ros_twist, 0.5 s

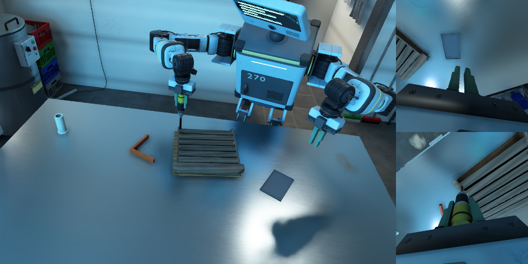R 453 -320 191, 0 0 -100, 0 100 0, 32. L 562 259 267, 12 -7 -99, 50 87 0, 11. Base. Camera 1493 109 937, -74 -24 -63, -36 93 7

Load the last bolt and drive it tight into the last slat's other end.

right_twist: {linear: {x: 0.003, y: 0.003, z: -0.011}, angular: {x: 0.00, y: 0.00, z: 0.00}}
right_gripper: {position: 0.015}
left_twist: {linear: {x: 0.000, y: 0.000, z: 0.000}, angular: {x: 0.00, y: 0.00, z: 0.00}}
left_gripper: {position: 0.011}
cmd_vel: {linear: {x: 0.000, y: 0.000}, angular: {z: 0.000}}
